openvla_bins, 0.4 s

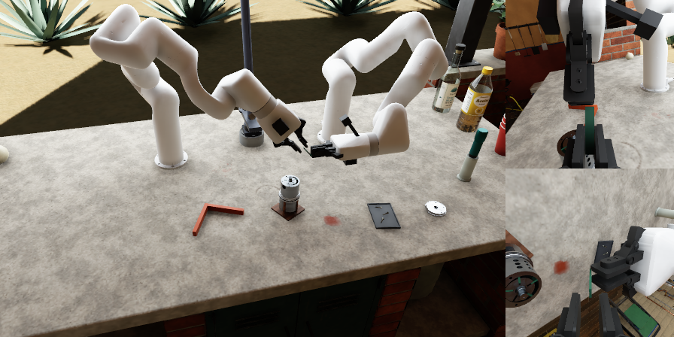R 138 -77 1245, 65 62 44, 75 -62 -23, 17. L 207 -55 1279, -99 13 -7, -13 -47 88, 8. Camera 930, 0 -80 -61

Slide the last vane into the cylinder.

133 132 131 128 128 128 50 128 128 128 128 128 128 0
